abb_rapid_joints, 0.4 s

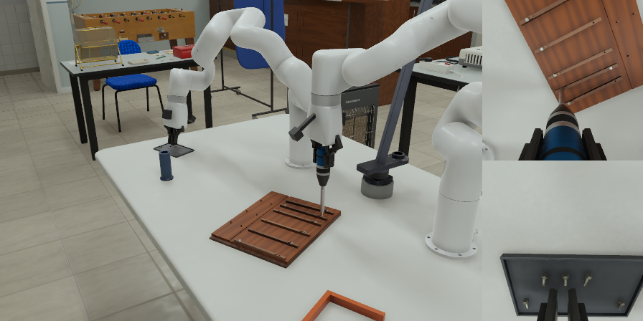R joints -14 34 -42 113 52 48 72, 415 -735 45, 23 8 -97, -34 94 0, 10. L joints 29 -25 21 143 10 61 43, 274 62 209, 0 0 -100, 0 -100 0, 37. Camera 1018 978 688, -44 -81 -39, -88 48 -3
T_ROB_R: MoveAbsJ [-13.9,34.4,-42.4,113.3,51.5,47.7,71.8], vmax, fine, tool0;
T_ROB_R: g_MoveTo 10.0;
T_ROB_L: MoveAbsJ [28.5,-25.2,21.0,142.8,9.9,61.3,42.9], vmax, fine, tool0;
T_ROB_L: g_MoveTo 37.2;

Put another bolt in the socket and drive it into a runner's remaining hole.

T_ROB_L: MoveAbsJ [28.5,-25.1,21.1,143.1,9.9,60.9,42.9], vmax, fine, tool0;
T_ROB_L: g_MoveTo 27.5;
